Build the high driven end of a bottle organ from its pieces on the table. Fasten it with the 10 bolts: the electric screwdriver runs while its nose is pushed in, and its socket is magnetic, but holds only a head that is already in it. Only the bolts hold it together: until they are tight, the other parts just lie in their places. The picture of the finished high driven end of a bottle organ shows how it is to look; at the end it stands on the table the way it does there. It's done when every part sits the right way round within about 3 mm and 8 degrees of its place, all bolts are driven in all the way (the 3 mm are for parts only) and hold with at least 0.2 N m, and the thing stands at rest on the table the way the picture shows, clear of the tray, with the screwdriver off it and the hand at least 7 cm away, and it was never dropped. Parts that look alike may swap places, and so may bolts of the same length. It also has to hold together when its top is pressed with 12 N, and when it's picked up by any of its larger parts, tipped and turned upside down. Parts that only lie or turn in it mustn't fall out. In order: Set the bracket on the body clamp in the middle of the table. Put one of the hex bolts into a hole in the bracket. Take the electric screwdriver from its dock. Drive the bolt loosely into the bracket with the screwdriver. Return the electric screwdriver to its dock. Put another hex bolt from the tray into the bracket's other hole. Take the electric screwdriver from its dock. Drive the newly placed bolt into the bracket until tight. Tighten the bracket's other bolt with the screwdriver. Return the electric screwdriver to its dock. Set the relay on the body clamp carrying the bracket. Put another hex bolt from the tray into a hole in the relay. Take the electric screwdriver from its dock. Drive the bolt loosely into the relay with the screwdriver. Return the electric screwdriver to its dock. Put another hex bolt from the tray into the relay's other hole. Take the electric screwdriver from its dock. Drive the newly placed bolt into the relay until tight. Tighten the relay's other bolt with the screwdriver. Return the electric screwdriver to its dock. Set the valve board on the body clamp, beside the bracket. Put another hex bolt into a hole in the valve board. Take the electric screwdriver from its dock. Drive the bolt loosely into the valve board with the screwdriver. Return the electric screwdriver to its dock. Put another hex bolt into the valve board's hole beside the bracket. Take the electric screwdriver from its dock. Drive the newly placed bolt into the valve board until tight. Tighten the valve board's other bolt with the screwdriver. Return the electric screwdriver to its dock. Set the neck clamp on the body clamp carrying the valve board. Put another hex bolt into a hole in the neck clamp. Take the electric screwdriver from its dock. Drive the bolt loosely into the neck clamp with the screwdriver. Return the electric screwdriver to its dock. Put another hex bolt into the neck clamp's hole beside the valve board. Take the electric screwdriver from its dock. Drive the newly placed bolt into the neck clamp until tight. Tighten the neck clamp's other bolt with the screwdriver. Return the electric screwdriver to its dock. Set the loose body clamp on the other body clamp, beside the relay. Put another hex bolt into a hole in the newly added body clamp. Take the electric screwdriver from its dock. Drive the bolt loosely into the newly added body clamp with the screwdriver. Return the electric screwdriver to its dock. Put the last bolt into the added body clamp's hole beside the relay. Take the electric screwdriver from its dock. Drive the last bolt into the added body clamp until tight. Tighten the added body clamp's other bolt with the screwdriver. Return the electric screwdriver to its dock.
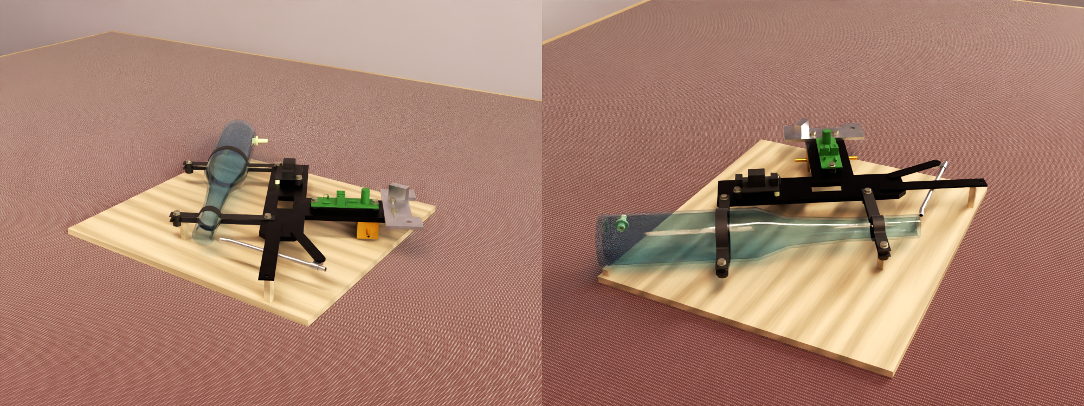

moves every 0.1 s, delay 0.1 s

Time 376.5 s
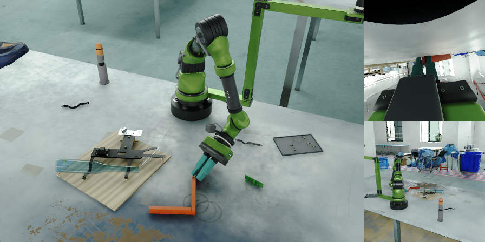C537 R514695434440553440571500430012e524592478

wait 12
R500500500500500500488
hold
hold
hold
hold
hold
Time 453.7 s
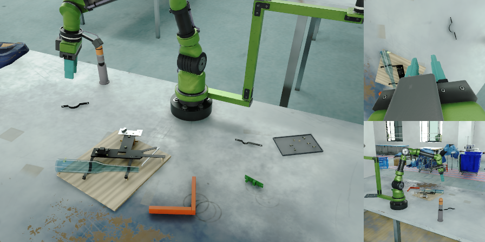C537 R409641498479598499495500600032e495570516

R521505450498491499500
R523505452499491499497
R525504453499491499507
R526504454499491499505
R528505457498490500500
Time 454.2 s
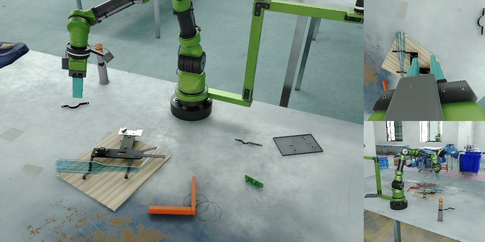C537 R421644474481598494479502598029e499571513

R531507459498490500506
R534507460498491500500
R536506461499491500500
R537505464499491500500e511501494
R539506467499491500497
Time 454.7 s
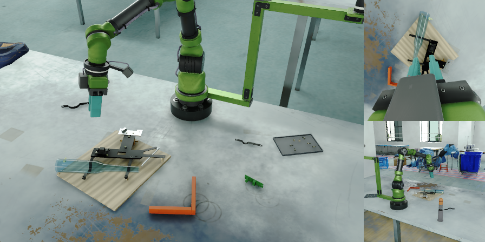C537 R440647450483598488461504592025e503571510

R540506469498491500500
R542506470498491500500
R545507473499491500500
R547508475499490500496
R548508477498490500500
